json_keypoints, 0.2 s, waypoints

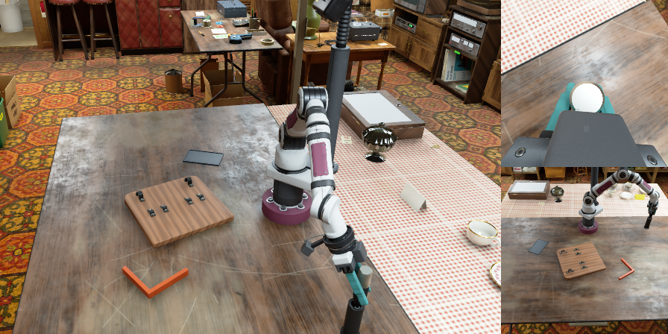R 365 377 146, -8 48 -87, 98 18 1, 32. Camera 1142 506 932, -74 -42 -52, -51 86 3
{"arm": {"points": [374.8, 319.1, 251.1, 339.9, 371.9, 146.0, 390.8, 381.3, 146.5]}}

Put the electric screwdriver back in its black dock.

{"arm": {"points": [374.7, 319.3, 246.2, 355.5, 374.8, 141.1, 375.2, 378.4, 141.3]}}
